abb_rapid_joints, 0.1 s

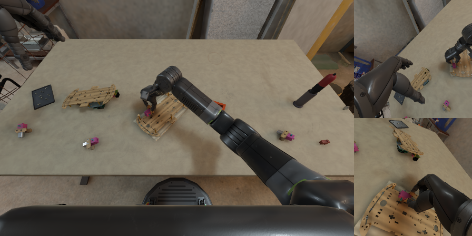R joints 50 -1 -51 77 42 -73 7, 483 131 55, -16 7 -98, 64 77 -5, 10, tips 15 29 124, 15 64 125, 7 45 63, -10 43 56, -22 42 51. L joints 85 70 -40 116 85 -99 31, 412 329 386, 0 0 -100, -98 17 0, 96, tips 15 12 123, 21 -106 124, 4 -106 125, -13 -107 122, -28 -104 102. Torso joints 272. Base. Head 0 55. Camera 91 3 587, 53 0 -85, 0 -100 0
T_ROB_R: MoveAbsJ [50.0,-1.0,-51.3,77.2,42.2,-73.1,6.7], vmax, fine, tool0;
T_ROB_R: g_MoveTo 10.1;
T_ROB_R: Set_thumb [15.3,29.4,124.1];
T_ROB_R: Set_index [15.5,64.2,125.3];
T_ROB_R: Set_middle [6.6,44.9,62.7];
T_ROB_R: Set_ring [-10.0,43.0,56.0];
T_ROB_R: Set_little [-21.7,42.1,50.8];
T_ROB_L: MoveAbsJ [84.9,70.3,-39.7,116.0,85.0,-98.6,31.0], vmax, fine, tool0;
T_ROB_L: g_MoveTo 96.0;
T_ROB_L: Set_thumb [15.1,12.0,123.1];
T_ROB_L: Set_index [21.1,-105.7,124.2];
T_ROB_L: Set_middle [4.0,-106.2,125.3];
T_ROB_L: Set_ring [-12.5,-106.9,121.5];
T_ROB_L: Set_little [-28.1,-104.4,102.2];
Set_torso [272.1];
Set_base [0.0,0.0,0.0];
Set_head [0.1,54.9];

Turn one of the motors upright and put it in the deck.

T_ROB_R: MoveAbsJ [50.0,-1.0,-51.2,77.0,42.3,-72.9,6.5], vmax, fine, tool0;
T_ROB_R: g_MoveTo 0.0;
T_ROB_R: Set_thumb [16.7,40.0,121.0];
T_ROB_R: Set_index [16.4,52.7,121.7];
T_ROB_R: Set_ring [-10.1,42.6,56.0];
T_ROB_R: Set_little [-21.3,42.1,50.7];
